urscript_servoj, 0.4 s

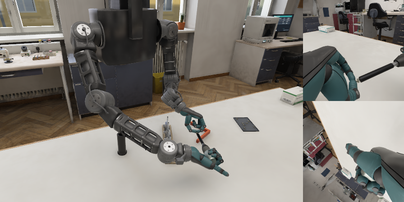R joints 39 7 -48 48 137 -30 63, 687 56 180, 40 77 50, 36 37 -86, 0, tips 65 95 80, 21 34 68, 4 31 61, -11 33 67. L joints -4 12 -37 112 -43 -73 105, 490 111 115, 54 -20 -82, -58 -79 -19, 0, tips 18 -41 106, 19 -54 108, 6 -44 65, -10 -42 58. Torso joints 416. Base. Camera 997 -493 685, -74 49 -46, 55 84 1
servoj([0.6743, 0.1300, -0.8373, 0.8365, 2.3967, -0.5193, 1.1044]) # right
rq_move(255) # right
set_thumb([0.065, 0.095, 0.080]) # right
set_index([0.021, 0.034, 0.068]) # right
set_middle([0.004, 0.031, 0.061]) # right
set_ring([-0.011, 0.033, 0.067]) # right
servoj([-0.0667, 0.2102, -0.6485, 1.9510, -0.7573, -1.2820, 1.8281]) # left
rq_move(255) # left
set_thumb([0.018, -0.041, 0.106]) # left
set_index([0.019, -0.054, 0.108]) # left
set_middle([0.006, -0.044, 0.065]) # left
set_ring([-0.010, -0.042, 0.058]) # left
set_torso([0.416])
set_base([0.000, 0.000, 0.0000])

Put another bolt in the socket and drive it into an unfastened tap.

servoj([0.6777, 0.1326, -0.8439, 0.8389, 2.3950, -0.5153, 1.1161]) # right
set_thumb([0.063, 0.096, 0.080]) # right
set_index([0.022, 0.036, 0.062]) # right
set_middle([0.005, 0.035, 0.057]) # right
set_ring([-0.012, 0.035, 0.061]) # right
servoj([-0.0552, 0.2052, -0.6567, 1.9312, -0.7791, -1.2792, 1.8289]) # left
set_thumb([0.018, -0.044, 0.104]) # left
set_index([0.020, -0.051, 0.106]) # left
set_ring([-0.010, -0.043, 0.058]) # left
